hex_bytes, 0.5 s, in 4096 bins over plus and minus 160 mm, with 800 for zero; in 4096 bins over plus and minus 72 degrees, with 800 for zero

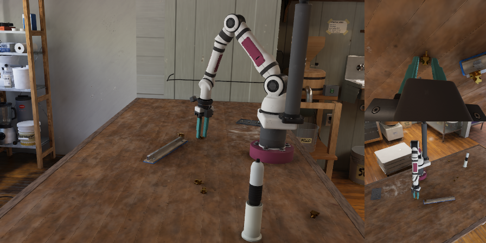R 100 451 1494, -6 100 8, -83 0 -56, 26. Camera 470, 1 25 97, 100 -2 0

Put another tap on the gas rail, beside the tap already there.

800800800800800800FFF
